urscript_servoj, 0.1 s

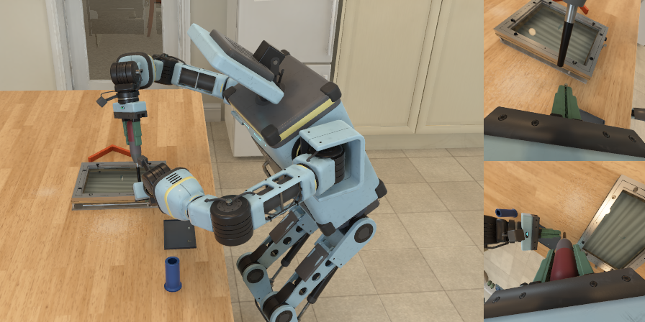R joints 131 43 -79 100 -70 90 36, 510 -156 255, 0 32 -95, 41 -86 -29, 34. L joints 113 24 -92 99 -83 44 -22, 491 -74 95, -1 -70 -72, -100 1 0, 2. Torso joints 345. Base. Camera 808 1388 1043, -35 -81 -48, -93 38 4
servoj([2.2809, 0.7565, -1.3817, 1.7471, -1.2292, 1.5635, 0.6272]) # right
rq_move(175) # right
servoj([1.9788, 0.4153, -1.6092, 1.7294, -1.4466, 0.7604, -0.3823]) # left
rq_move(251) # left
set_torso([0.345])
set_base([0.000, 0.000, 0.0000])

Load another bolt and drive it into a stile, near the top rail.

servoj([2.2643, 0.7568, -1.3780, 1.7462, -1.2298, 1.5403, 0.6227]) # right
rq_move(198) # right
servoj([1.8846, 0.4274, -1.5341, 1.6760, -1.3727, 0.6837, -0.5382]) # left
rq_move(249) # left
